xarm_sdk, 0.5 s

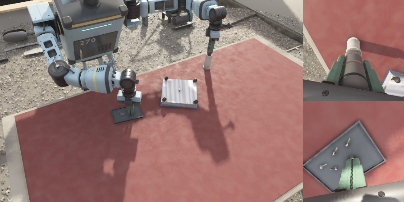R 578 -3 24, 0 1 -100, 57 82 1, 2. L 434 595 147, 0 0 -100, 84 -54 0, 36. Base. Camera 1362 -310 909, -63 34 -70, 47 88 1
right.set_servo_cartesian([577.7, -2.8, 24.1, 179.6, 0.0, 145.5])
right.set_gripper_position(13)
left.set_servo_cartesian([434.2, 595.1, 147.3, 179.9, 0.0, 57.3])
left.set_gripper_position(282)
base.move(0.0, 0.0, 0.0)

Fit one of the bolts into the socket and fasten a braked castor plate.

right.set_servo_cartesian([561.3, 32.9, 88.9, 169.5, -11.2, 133.3])
right.set_gripper_position(0)
left.set_servo_cartesian([435.1, 593.8, 232.7, 179.8, -0.1, 57.3])
left.set_gripper_position(5)
base.move(0.1, 0.1, 0.0)
